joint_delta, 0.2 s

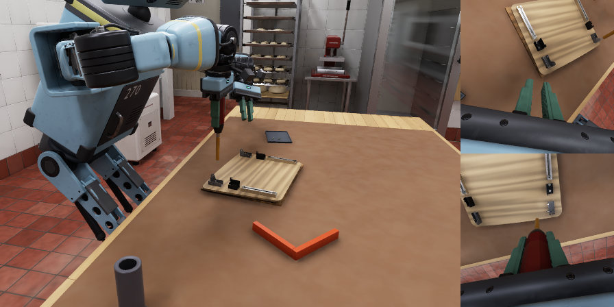R joints 127 50 -87 119 100 -92 74, 437 -202 188, -3 6 -100, -9 -99 -6, 30. L joints 92 52 -67 124 78 -62 21, 465 109 123, 21 -58 -79, -75 -61 25, 16. Torso joints 367. Base. Camera 662 -1072 426, -20 92 -35, 98 22 2

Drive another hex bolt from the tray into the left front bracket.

R491539492528466487452470 L503498504479518476569500 B500500500
